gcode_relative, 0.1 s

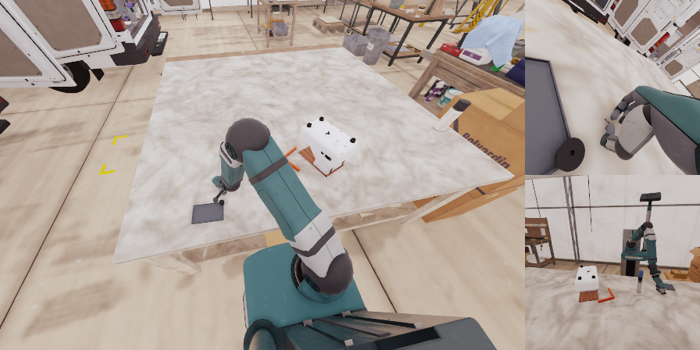R 523 295 -3, 4 2 -100, 86 51 5, 4, tips 18 33 106, 18 61 108, 6 44 74. Base. Camera 13 161 788, 59 -10 -80, -17 -99 0

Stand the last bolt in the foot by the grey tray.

G91 G1 X0.0 Y0.1 Z-1.3 A0.0 B0.0 C0.0 S3.9
